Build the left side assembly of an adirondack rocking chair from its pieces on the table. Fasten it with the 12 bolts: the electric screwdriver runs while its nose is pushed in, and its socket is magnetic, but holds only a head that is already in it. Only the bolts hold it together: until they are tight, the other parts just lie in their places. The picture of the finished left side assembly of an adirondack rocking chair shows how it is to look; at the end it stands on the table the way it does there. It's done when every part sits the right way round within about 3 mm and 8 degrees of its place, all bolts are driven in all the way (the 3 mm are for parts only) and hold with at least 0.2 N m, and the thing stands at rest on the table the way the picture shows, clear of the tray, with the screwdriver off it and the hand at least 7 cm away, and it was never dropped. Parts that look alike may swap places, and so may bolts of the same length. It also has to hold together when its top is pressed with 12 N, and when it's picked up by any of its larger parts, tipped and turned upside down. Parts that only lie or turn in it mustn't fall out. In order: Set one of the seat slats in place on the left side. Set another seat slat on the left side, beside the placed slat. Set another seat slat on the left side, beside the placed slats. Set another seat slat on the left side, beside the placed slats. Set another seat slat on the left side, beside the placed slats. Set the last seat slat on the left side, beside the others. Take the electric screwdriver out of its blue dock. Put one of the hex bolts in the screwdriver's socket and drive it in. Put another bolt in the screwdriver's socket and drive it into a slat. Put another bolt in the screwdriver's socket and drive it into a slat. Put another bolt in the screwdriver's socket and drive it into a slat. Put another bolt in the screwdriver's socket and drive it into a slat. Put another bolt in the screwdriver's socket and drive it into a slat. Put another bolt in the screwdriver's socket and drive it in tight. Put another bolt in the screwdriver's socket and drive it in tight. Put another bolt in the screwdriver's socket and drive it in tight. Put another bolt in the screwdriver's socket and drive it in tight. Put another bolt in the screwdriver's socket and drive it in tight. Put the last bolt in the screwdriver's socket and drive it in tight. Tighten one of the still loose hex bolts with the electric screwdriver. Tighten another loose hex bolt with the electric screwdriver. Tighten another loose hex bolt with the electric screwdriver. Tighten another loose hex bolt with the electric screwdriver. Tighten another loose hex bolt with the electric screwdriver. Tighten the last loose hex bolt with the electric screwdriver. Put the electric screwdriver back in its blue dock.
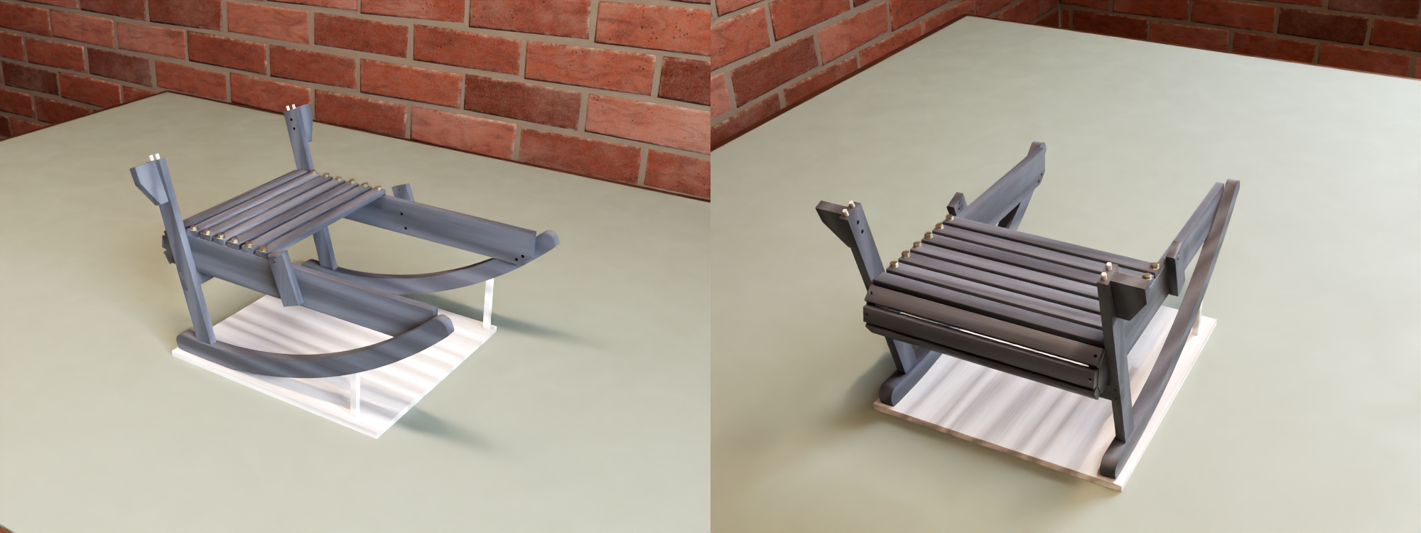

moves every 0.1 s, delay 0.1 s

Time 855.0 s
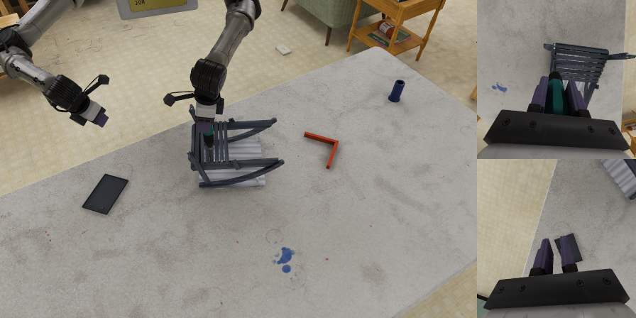C550 R390704463520592534586500448016e321664502 L473693443482598501502499600030e503641522

hold
hold
hold
hold
hold
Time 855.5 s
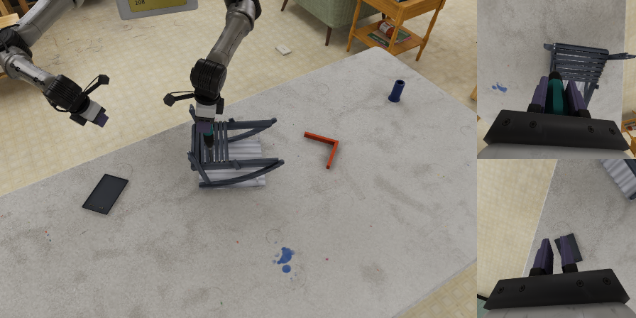C550 R390704463520592534586500448016e321664502 L473693443482598501502499600030e503641522

hold
L501498500
L501496500
L501495500
hold
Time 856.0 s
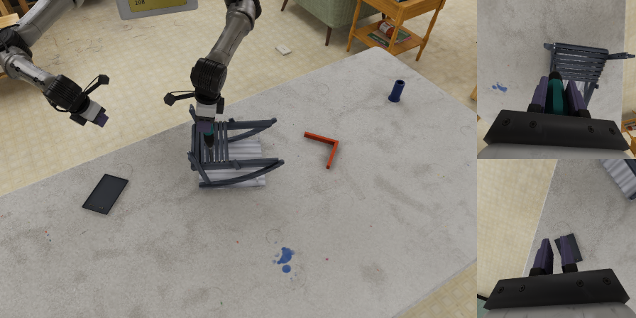C550 R390704463520592534586500448016e321664502 L473692443482598501502499600030e503640522

L500500500
L500502500
L500502500
L500501500
hold
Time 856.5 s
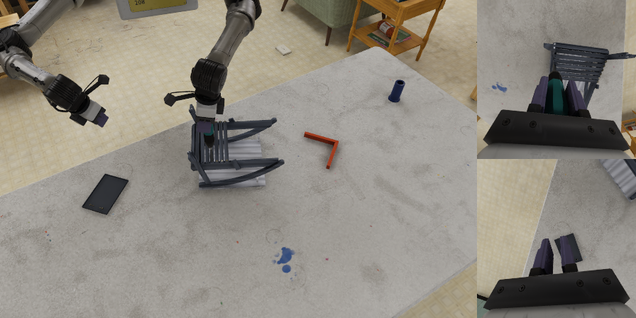C550 R390704463520592534586500448016e321664502 L473693443482598501502499600030e503641522

L500500500
hold
hold
hold
hold
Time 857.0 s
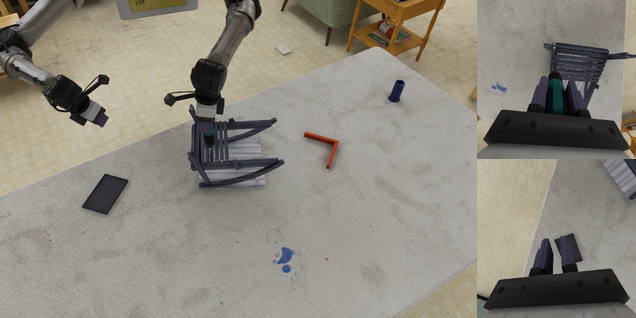C550 R390704463520592534586500448016e321664502 L473693443482598502502499600030e503641522

hold
hold
hold
hold
hold
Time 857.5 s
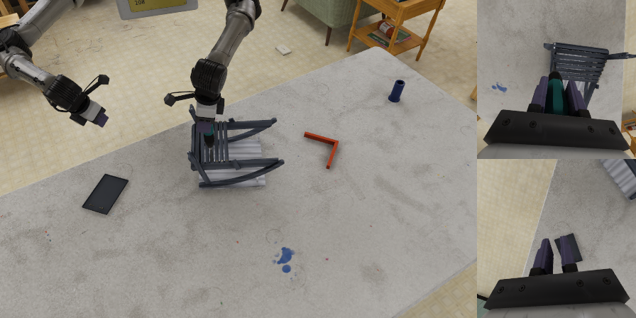C550 R390704463520592534586500448016e321664502 L473693443482598502502499600030e503641522

hold
hold
hold
hold
hold
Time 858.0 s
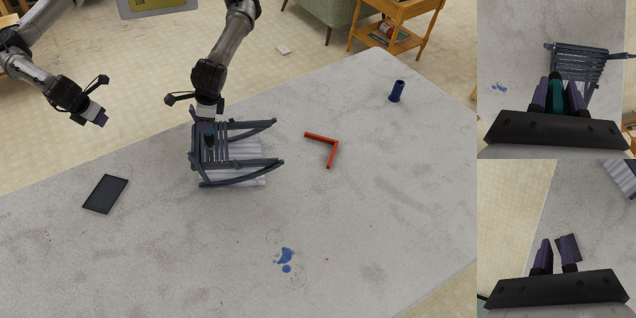C550 R390704463520592534586500448016e321664502 L473693443482598502502499600030e503641522

hold
L500499500
L500497500
hold
L500496499
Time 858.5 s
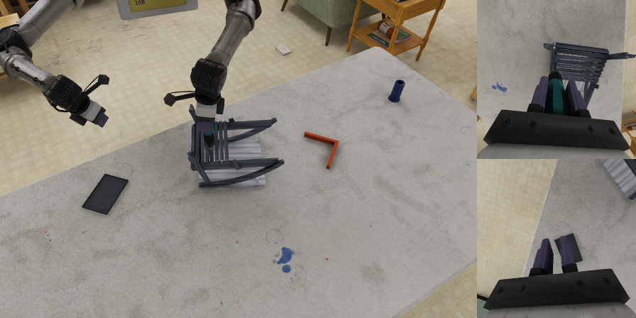C550 R390704463520592534586500448016e321664502 L473693443482598501502499600030e503640522

hold
L500500499
L501502500
L501502500
hold
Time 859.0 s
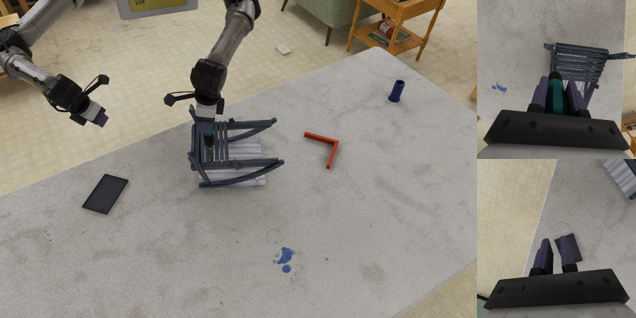C550 R390704463520592534586500448016e321664502 L473693443482598502502499600030e502641522

L499500500
hold
hold
hold
hold
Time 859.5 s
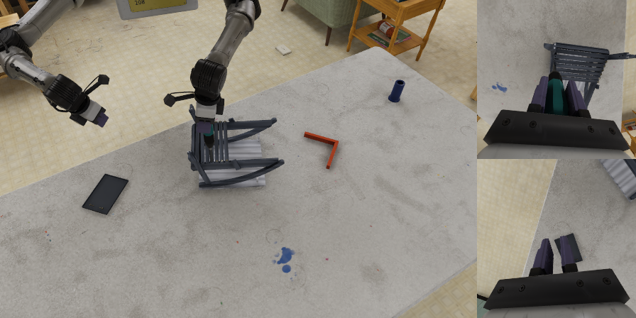C550 R390704463520592534586500448016e321664502 L473694443482598501502499600030e502641522

hold
hold
hold
hold
hold
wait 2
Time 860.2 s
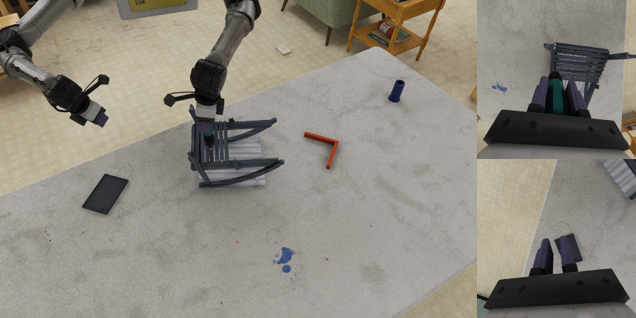C550 R390704463520592534586500448016e321664502 L473694443482598501502499600030e502641522

hold
hold
hold
hold
L501500500
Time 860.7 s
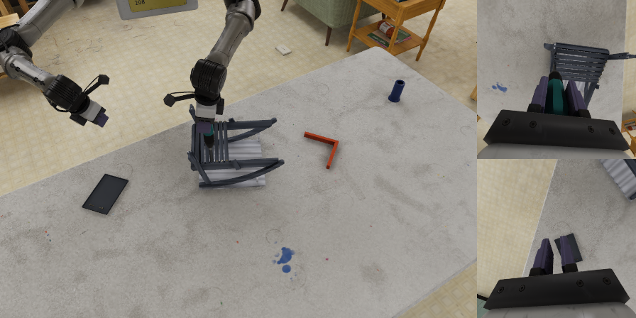C550 R390704463520592534586500448016e321664502 L473694443482598501502499600030e502641522

L501501500
L501503500
L500505500
L500506501
hold
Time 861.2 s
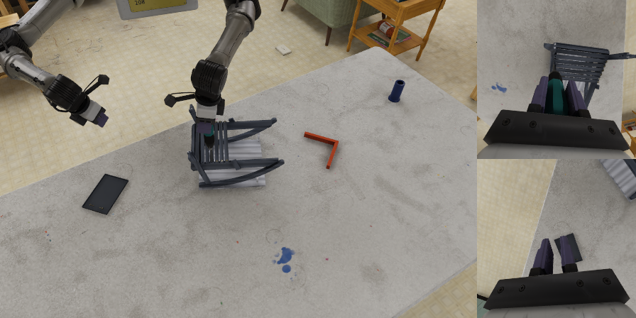C550 R390704463520592534586500448016e321664502 L473694443482598502502499600030e502641522

hold
hold
hold
hold
hold
